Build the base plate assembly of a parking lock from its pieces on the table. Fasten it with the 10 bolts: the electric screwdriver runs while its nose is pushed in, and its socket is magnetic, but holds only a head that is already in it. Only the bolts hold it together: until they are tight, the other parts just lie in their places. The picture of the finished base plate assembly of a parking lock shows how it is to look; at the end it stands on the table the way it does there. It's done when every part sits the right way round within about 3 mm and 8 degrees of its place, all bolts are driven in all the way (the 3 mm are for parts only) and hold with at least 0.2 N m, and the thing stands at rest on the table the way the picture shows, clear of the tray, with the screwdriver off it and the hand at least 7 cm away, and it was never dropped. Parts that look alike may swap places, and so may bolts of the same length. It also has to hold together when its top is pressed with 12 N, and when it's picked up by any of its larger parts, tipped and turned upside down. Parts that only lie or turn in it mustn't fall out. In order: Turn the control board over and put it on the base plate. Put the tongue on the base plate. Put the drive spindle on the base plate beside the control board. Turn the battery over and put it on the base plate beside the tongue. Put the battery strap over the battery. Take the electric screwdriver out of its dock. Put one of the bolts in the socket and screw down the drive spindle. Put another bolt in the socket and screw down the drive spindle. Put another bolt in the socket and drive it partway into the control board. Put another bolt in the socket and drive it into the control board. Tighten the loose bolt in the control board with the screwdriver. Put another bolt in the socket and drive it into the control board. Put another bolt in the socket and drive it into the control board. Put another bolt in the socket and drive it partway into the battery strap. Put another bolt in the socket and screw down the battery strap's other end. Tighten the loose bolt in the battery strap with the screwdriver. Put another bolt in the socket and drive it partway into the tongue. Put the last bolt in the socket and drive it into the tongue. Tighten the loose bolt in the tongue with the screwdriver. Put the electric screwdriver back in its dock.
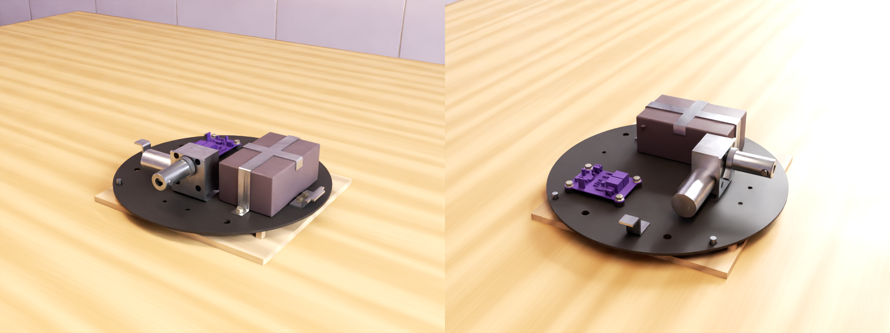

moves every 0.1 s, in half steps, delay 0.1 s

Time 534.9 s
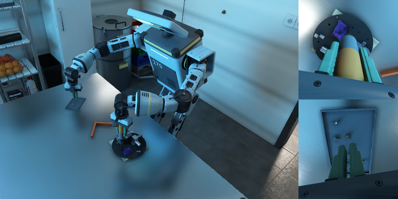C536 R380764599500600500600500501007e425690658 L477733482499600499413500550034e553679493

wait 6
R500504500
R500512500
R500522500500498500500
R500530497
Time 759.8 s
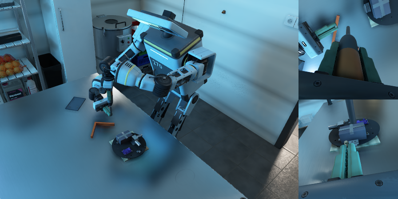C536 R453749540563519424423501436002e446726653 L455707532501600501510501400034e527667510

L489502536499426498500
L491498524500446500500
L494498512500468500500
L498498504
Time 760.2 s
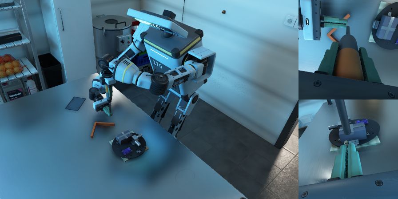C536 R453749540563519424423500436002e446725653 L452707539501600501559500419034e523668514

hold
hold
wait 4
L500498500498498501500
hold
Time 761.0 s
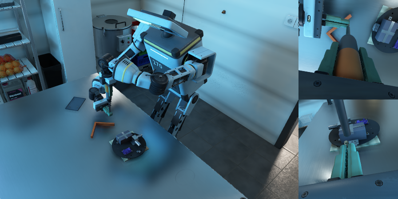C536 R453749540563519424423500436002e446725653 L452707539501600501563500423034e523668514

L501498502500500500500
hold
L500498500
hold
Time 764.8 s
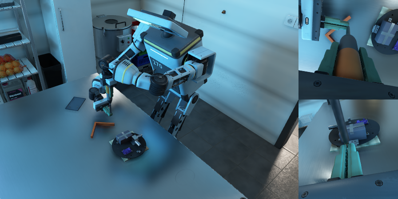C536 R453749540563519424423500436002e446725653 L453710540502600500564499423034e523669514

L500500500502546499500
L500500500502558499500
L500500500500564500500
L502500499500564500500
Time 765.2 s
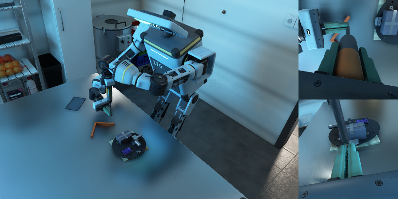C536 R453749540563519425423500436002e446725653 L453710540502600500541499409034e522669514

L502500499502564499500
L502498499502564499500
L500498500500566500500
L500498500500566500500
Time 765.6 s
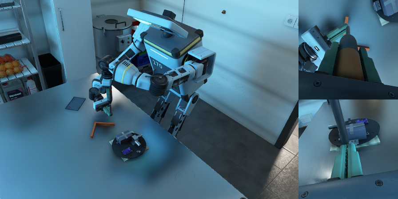C536 R453749540563519425423500436002e446725653 L453710540502600500487500401034e523670514

L500498500502564499500
L500498500502564499500
L500500500502564499500
L500500500500564500500
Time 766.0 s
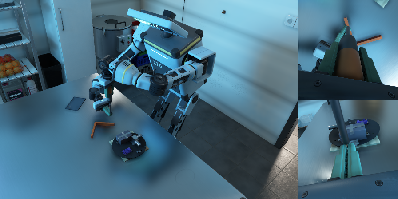C536 R453749540563519424423500436002e446725653 L453710540502600500442501419034e523670514

L500500500500558500500
L500500500500546500500
L500500500500526500500
hold
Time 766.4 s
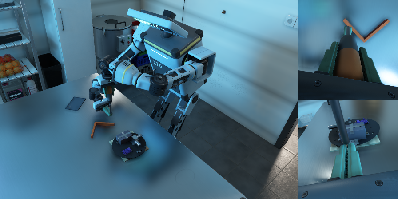C536 R453749540563519424423500436002e446725653 L453710540502600499414501450034e522670514

L500500500500502500500
hold
hold
Le494540512
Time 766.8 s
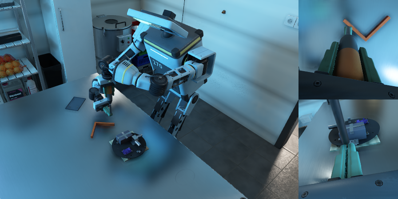C536 R453749540563519424423500436002e446725653 L453711540502600499411502454034e522670514

L500498500
hold
hold
hold
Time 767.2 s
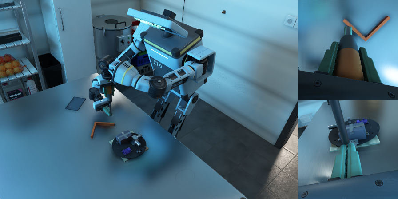C536 R453749540563519424423500436002e446725653 L452710540502600499412502453034e522675516

hold
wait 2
R500500500500500500514
hold
hold
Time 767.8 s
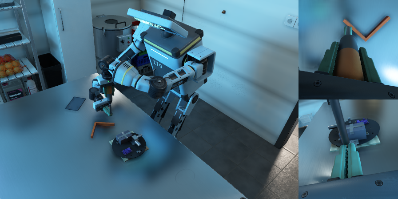C536 R453749540563519424423500436010e446725653 L452711540502600499412502453034e522675516

hold
L500498500
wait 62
R498498504 L500494500
R492496509 L500486500e499486498
R483496520498498504500 L508480497500498500500e506476488
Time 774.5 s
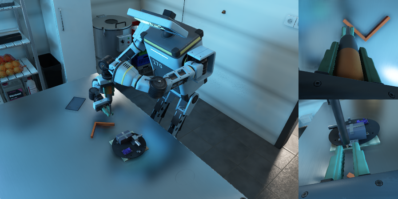C536 R453749540563519424423500436016e446725653 L452711540502600499412502453034e522675516

R473496530496496511500 L523478488500494500500e521472474
R465498537489492526494 L541484474498488501500e540470457
R461502535481486547500 L563498460500482503500e563476440
R460512533475480564500 L578516451500478503500
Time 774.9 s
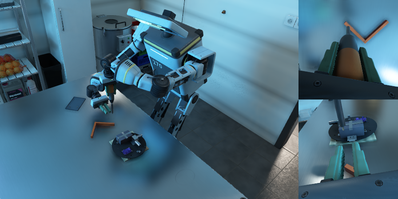C536 R447748546563522425425490434010e443723657 L457707537501600498414501449034e526669510

R456512528471474574500 L585518446500476503500
R456516525469468578500 L585522446500476503500
R454516525472464579500e476472505 L585522446500474503500e590516450
R455514527473460578500 L578522451498476501500
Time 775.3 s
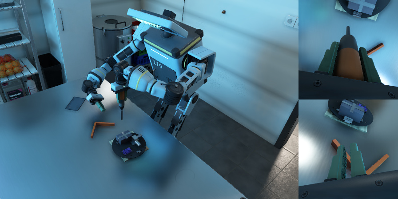C536 R438751553560540431457443430009e439719659 L475711526499600498424498435034e544672496

R456514528474456575500 L566526458498480501500
R456514528474452572500 L547532469500486503500
R454516529477448570500 L526540485500492500500
R454514529481442567500 L509540496
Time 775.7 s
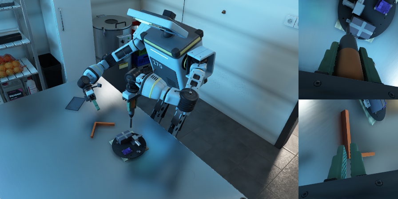C536 R429754559552560439519422440009e435714660 L489717517497600497435496424034e561675490

R454514529482440566500 L500530500
R453514528484436565500e484472495 L500516500
R454514529486434561500 L501506502
R454512529488430557500
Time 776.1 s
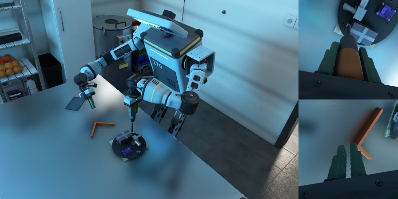C536 R418757565542576451576441472009e432709659 L490724516498600497436496424034e562679489

R454512529491428554500 L500498500
R456510528494424552500
R454512529497422550500
R454512529499420546500e490474487
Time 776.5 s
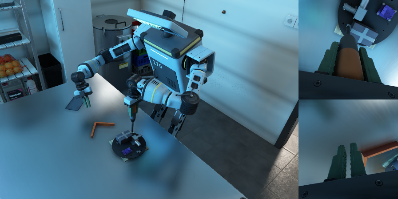C536 R409760572530589465594477524009e430704657 L490725516498600497436496424034e562679489

R456510528501420542500
R456508528506418538500
R454510529508416534500
R453510531510416530500
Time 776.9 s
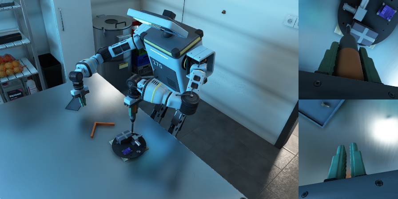C536 R399762578517597481566503575009e428700654 L490725516498600497436496424034e562679489

R456508531513418528500
R464506525512428523500
R473504518509448516500
R486502511506470508500
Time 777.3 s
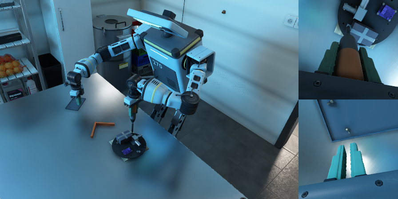C536 R390764584503600496512503599009e427697651 L490725516498600497436496424034e562679489

R495500504502488503500
hold
R500500500
hold
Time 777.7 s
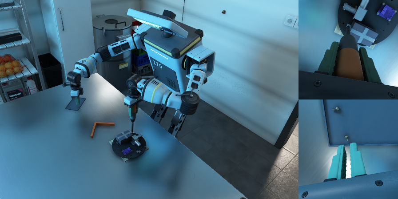C536 R388764585500600499498501600009e427696651 L490725516498600497436496424034e562679489

hold
hold
hold
hold
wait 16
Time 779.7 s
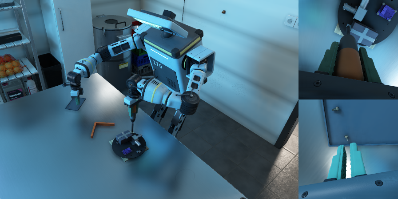C536 R388764585500600499498501600009e427696651 L490725516498600497436496424034e562679489

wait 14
L498504501
L497514502
L496522501
L494524499
L494520499
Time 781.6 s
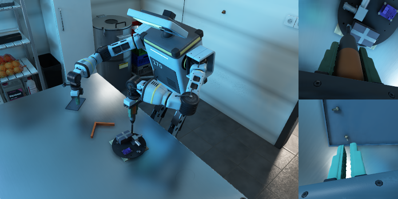C536 R388764586500600499498501600009e427696651 L489728516498600497436497424034e562681490

L497512502
L498504501
L500500500
hold
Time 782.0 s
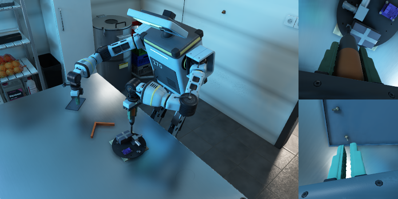C536 R388764585500600499498501600009e427696651 L489731516498600497436496424034e561682490

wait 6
L500498500
hold
hold
L502500499
hold
L500502500
L500502503
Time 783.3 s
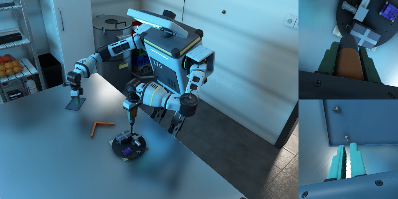C536 R388764586500600499498501600009e427696651 L489732516498600497436496424034e562682490

hold
hold
hold
hold
hold
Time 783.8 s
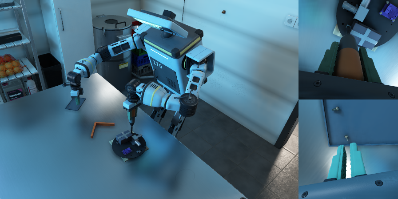C536 R388764585500600499498501600009e427696651 L489732516498600497436496424034e562683490

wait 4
L500502500
L500510500
L500516500
L500516500
L500518500
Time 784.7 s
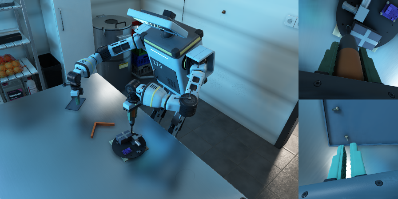C536 R388764586500600499498501600009e427696651 L489733516498600497436496424034e562683490

L500512500
hold
L500512500501500502500
hold
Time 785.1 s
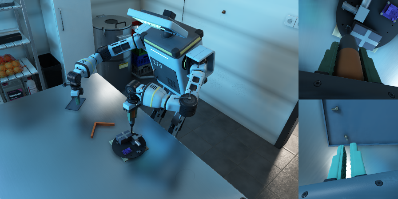C536 R388765586500600499498501600009e427696651 L489734516498600497436496424034e561684491

hold
hold
hold
hold
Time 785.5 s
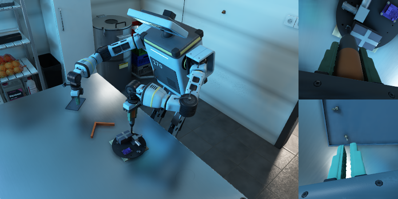C536 R388764586500600499498501600009e427696651 L489734516498600497436496424034e562684490

hold
hold
hold
hold
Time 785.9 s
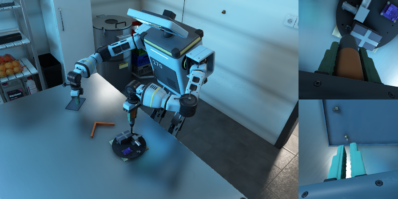C536 R388764586500600499498501600009e427696651 L489734516498600497436496423034e562684490

hold
hold
L500512500
hold
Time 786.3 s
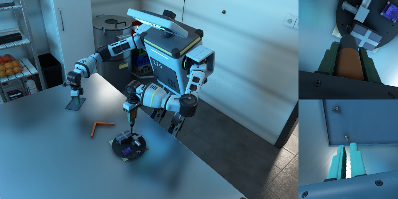C536 R388764586500600499498501600009e427696651 L489734516498600497436496423034e562684490

hold
L500510500
hold
hold
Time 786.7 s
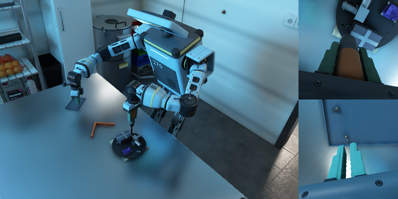C536 R388764586500600499498501600009e427696651 L489734516498600497436496423034e562684490

hold
L500512500
hold
hold
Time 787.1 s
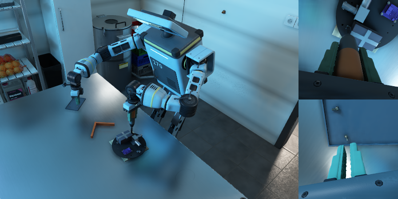C536 R388764586500600499498501600009e427696651 L489735516498600497436496423034e562684490

hold
hold
hold
hold
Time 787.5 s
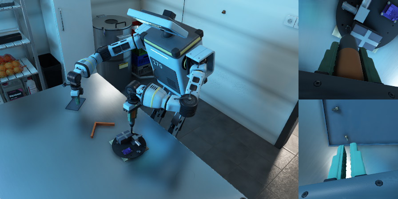C536 R388764586500600499498501600009e427696651 L489735516498600497436496423034e562684490

hold
hold
hold
hold
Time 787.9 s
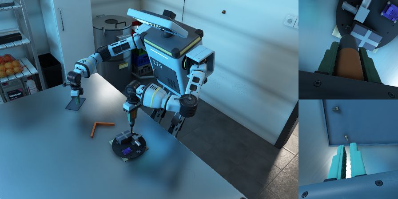C536 R388764586500600499498501600009e427696651 L489735516498600497436496423034e562684490

L500512500
hold
hold
hold
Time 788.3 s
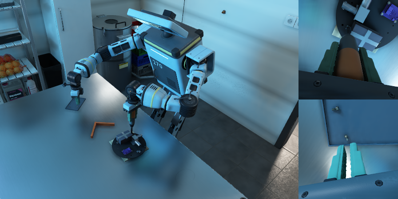C536 R388764586500600499498501600009e427696651 L489735516498600497436496423034e562684490

hold
hold
hold
hold
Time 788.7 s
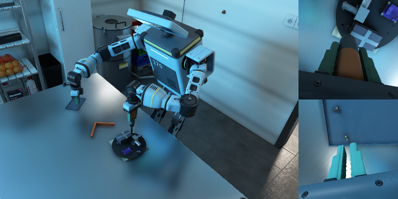C536 R388764586500600499498501600009e427696651 L489735516498600497436496423034e562684490

hold
hold
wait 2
Le497628542
hold
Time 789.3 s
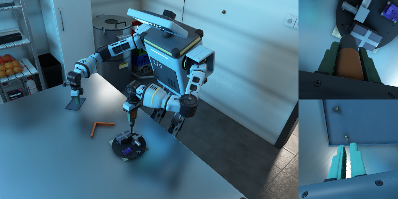C536 R388764586500600499498501600009e427696651 L489735516498600497436496423034e562684490

L502512499
hold
hold
hold
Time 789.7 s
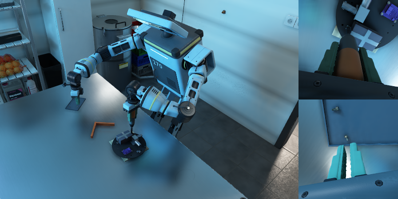C536 R388764586500600499498501600009e427696651 L489735516498600497436496424034e561700496

hold
hold
hold
hold
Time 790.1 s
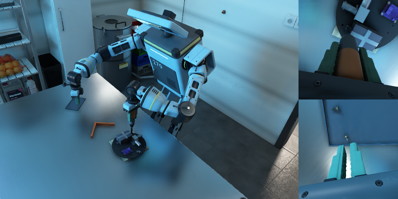C536 R388764586500600499498501600009e427696651 L489735516498600497436496424034e561700496

hold
hold
hold
hold
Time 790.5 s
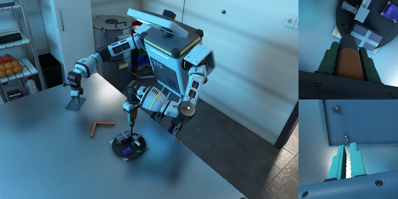C536 R388764586500600499498501600009e427696651 L489735516498600497436496424034e561700496

hold
hold
hold
hold
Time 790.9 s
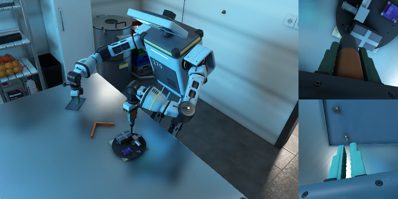C536 R388764586500600499498501600009e427696651 L489735516498600497436496424034e561700496

hold
hold
hold
hold
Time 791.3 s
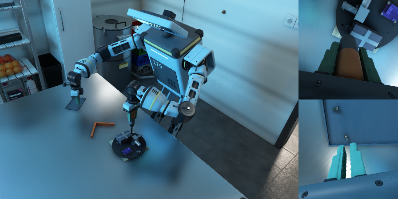C536 R388764586500600499498501600009e427696651 L489735516498600497436496424034e561700496

hold
hold
hold
hold
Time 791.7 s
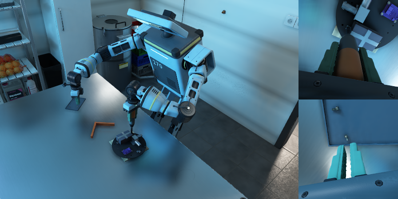C536 R388764586500600499498501600009e427696651 L489735516498600497436496424034e561700496

hold
hold
hold
hold
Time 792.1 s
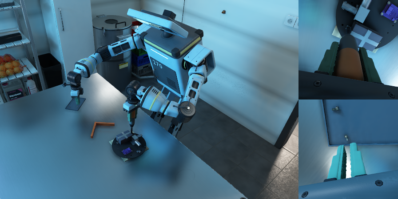C536 R388764586500600499498501600009e427696651 L489735516498600497436496424034e561700496

hold
hold
hold
hold
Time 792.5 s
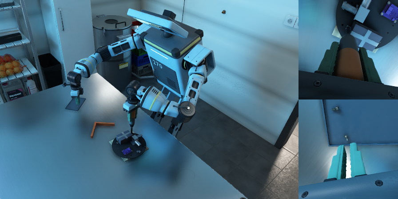C536 R388764586500600499498501600009e427696651 L489735516498600497436496424034e561700496

hold
hold
hold
hold
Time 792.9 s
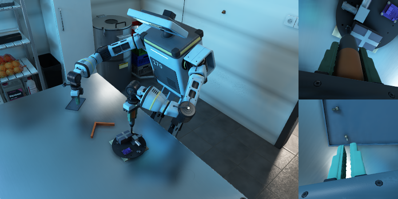C536 R388764586500600499498501600009e427696651 L489735516498600497436496424034e561700496

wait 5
L500508500
L498504501e503494498
L498498501
L500494503e502482493
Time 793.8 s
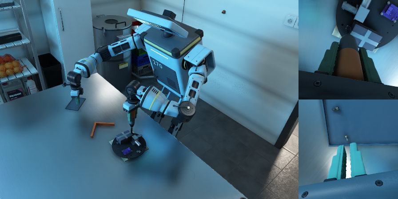C536 R388764586500600499498501600009e427696651 L489734516498600497436496424034e561699495

L501494502
L500498500e504484492
R500500500
hold
